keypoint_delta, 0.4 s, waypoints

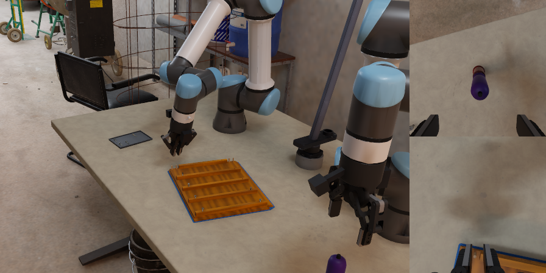R -72 704 1384, -15 95 27, 87 -1 50, 14. L 288 491 679, -1 100 0, -32 0 95, 85. Camera 1547, 2 43 90, 100 -4 0

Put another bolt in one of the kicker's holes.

R370494628521511454518511459 L500500500500500500500500500
